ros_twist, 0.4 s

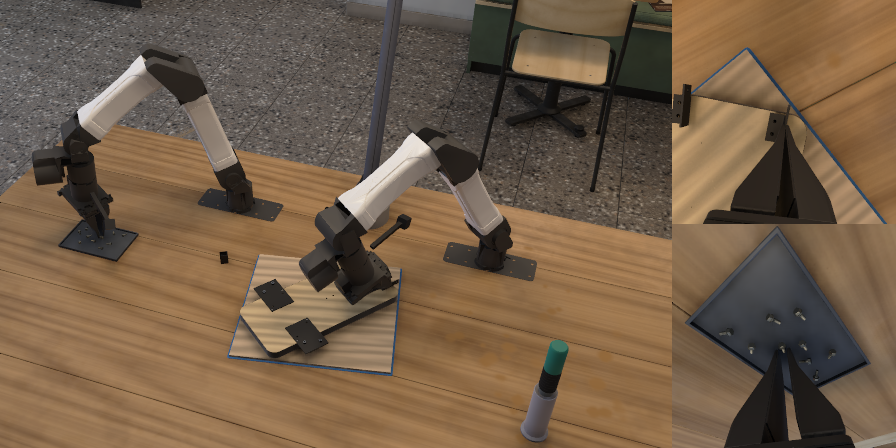R 277 -548 17, -8 -16 -98, 88 -47 0, 8. L 249 116 49, -32 19 -93, 61 79 -5, 1. Camera 1355 363 1150, -73 -24 -64, -32 95 1

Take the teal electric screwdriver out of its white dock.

right_twist: {linear: {x: -0.002, y: 0.002, z: -0.002}, angular: {x: 0.01, y: 0.01, z: 0.01}}
right_gripper: {position: 0.000}
left_twist: {linear: {x: 0.000, y: 0.000, z: 0.000}, angular: {x: 0.00, y: 0.00, z: 0.00}}
left_gripper: {position: 0.000}
